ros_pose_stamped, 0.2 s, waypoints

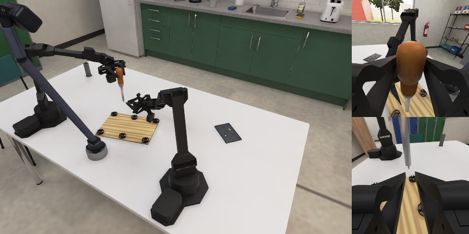R 288 18 898, -9 96 -26, 100 9 -1, 16. L 279 36 1070, -32 -94 -14, -95 33 1, 37. Camera -491 -757 1633, 68 40 -62, 52 -86 0
right_pose: {position: {x: 0.2880, y: 0.0183, z: 0.8976}, orientation: {x: -0.538, y: -0.584, z: -0.406, w: 0.454}}
right_gripper: {position: 0.0160}
left_pose: {position: {x: 0.2786, y: 0.0363, z: 1.0699}, orientation: {x: 0.439, y: -0.613, z: 0.379, w: 0.536}}
left_gripper: {position: 0.0365}

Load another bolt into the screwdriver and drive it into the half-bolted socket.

right_pose: {position: {x: 0.3001, y: -0.0041, z: 0.8944}, orientation: {x: -0.535, y: -0.596, z: -0.396, w: 0.448}}
right_gripper: {position: 0.0156}
left_pose: {position: {x: 0.2784, y: 0.0399, z: 1.0654}, orientation: {x: 0.438, y: -0.615, z: 0.377, w: 0.537}}
left_gripper: {position: 0.0324}
